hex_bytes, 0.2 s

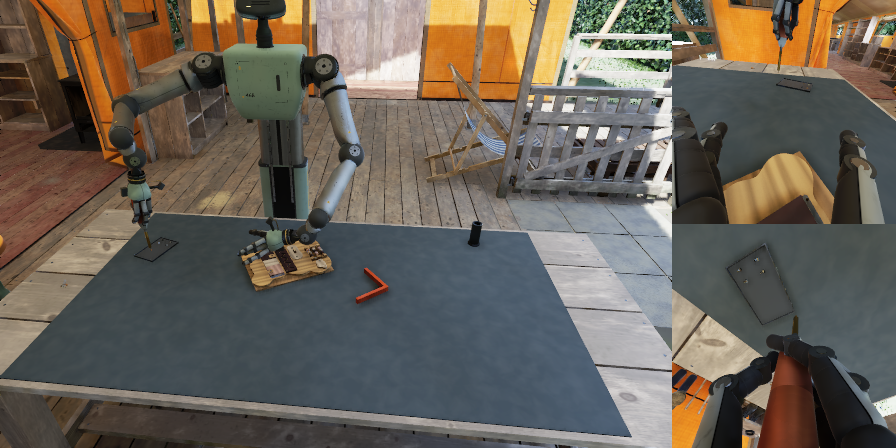R -730 803 1377, -12 99 -10, 71 2 -70, 24, tips 0 -11 142, 23 -9 142, 0 30 147, -23 -2 145. L -337 895 1351, -97 21 9, 10 0 100, 126, tips 0 76 145, 23 -102 130, 0 -74 147, -23 -102 129. Base. Camera 987, 0 52 86, 100 0 0

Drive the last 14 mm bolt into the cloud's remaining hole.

7B28157DB87187867DED280080080080080E80E800800800800800800800800800800800800000800800800800800800800800800800800800800800800
